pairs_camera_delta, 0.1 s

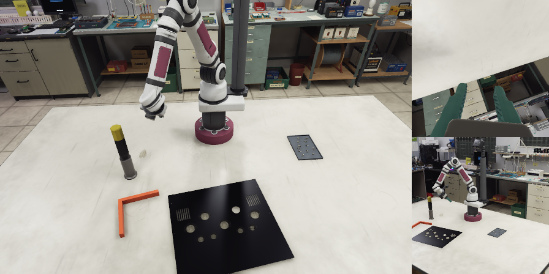R -192 -91 942, -17 7 98, -93 -33 -14, 36. Camera 675, -3 -78 -62

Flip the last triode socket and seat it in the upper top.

position x=-3 y=+18 z=-3 rotation rx=+5.8 ry=-11.2 rz=-11.9
